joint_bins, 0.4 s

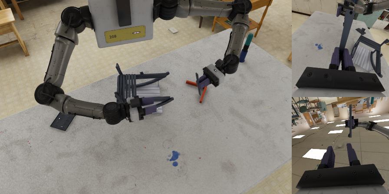R joints 52 32 -66 99 140 -31 -79, 501 29 286, 0 100 0, -100 0 -1, 36. L joints 71 80 -92 115 -18 38 -96, 433 280 278, 23 -93 -29, -97 -24 2, 11. Torso joints 366. Base. Camera 1079 -132 1064, -62 14 -77, 25 97 -2

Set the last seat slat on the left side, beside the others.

129 128 128 129 128 129 129 98 131 87 138 118 152 124 120 1 126 128 128 128
